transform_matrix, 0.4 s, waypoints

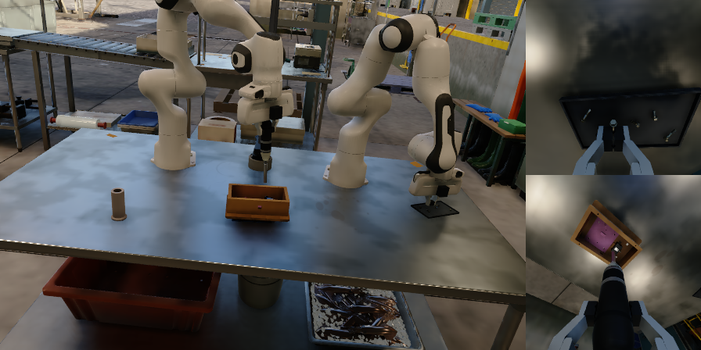R 412 23 1060, 1 7 -100, -69 72 5, 34. L 241 651 790, 4 -2 -100, -34 94 -3, 2. Camera 1668 51 1460, -91 -2 -40, -6 99 9
right matrix: -0.720 -0.694 0.005 0.412 -0.692 0.719 0.069 0.023 -0.051 0.046 -0.998 1.060; gripper: 0.034
left matrix: -0.938 -0.344 0.036 0.241 -0.345 0.938 -0.017 0.651 -0.028 -0.029 -0.999 0.790; gripper: 0.002

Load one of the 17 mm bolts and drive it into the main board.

right matrix: -0.910 -0.412 0.049 0.366 -0.375 0.867 0.330 0.128 -0.178 0.281 -0.943 1.054; gripper: 0.024
left matrix: -0.846 -0.533 -0.004 0.270 -0.525 0.835 -0.165 0.610 0.091 -0.137 -0.986 0.823; gripper: 0.000
